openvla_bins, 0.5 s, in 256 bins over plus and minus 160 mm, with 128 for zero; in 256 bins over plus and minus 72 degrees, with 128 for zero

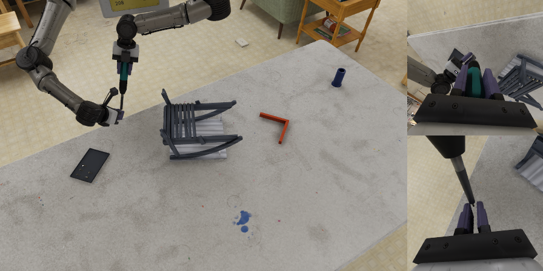R -351 -88 1311, 38 -5 92, 86 37 -34, 11. L -311 -258 1244, -22 77 60, 96 7 27, 30. Base. Camera 1064, -2 -64 -77

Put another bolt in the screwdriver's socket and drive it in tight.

128 128 128 128 128 128 44 128 128 128 128 128 128 1 128 128 128
